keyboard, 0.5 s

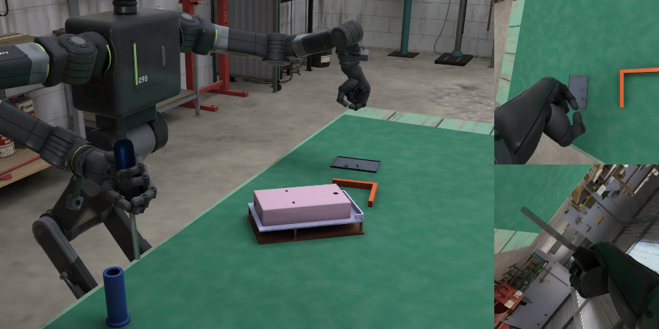R -199 426 900, 27 8 -96, 95 12 27, 0, tips 16 42 121, 23 56 124, 6 55 123, -10 37 75, -22 36 73. L 291 504 1716, -42 90 -6, -85 -42 -31, 0, tips 18 -34 105, 19 -54 105, 7 -44 70, -10 -40 62, -21 -39 56. Base. Camera 719, 0 37 93, 100 1 0

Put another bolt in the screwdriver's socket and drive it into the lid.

L> d13 f72 w53 i9 q33 l9 z2 thumb 0 0 2 index -1 -7 3 middle 0 1 6 ring 0 0 5 little -1 1 5
